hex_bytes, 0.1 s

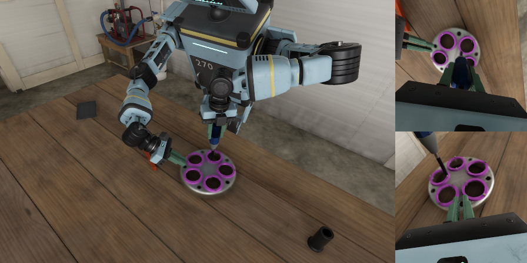R -32 645 546, 80 59 -6, -8 0 -100, 10. L 84 522 572, 0 100 0, 98 0 20, 33. Base. Camera 713, 3 67 75, 100 -4 0

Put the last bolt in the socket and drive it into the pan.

800800800800800800E937FC800816800800800FFF800800800
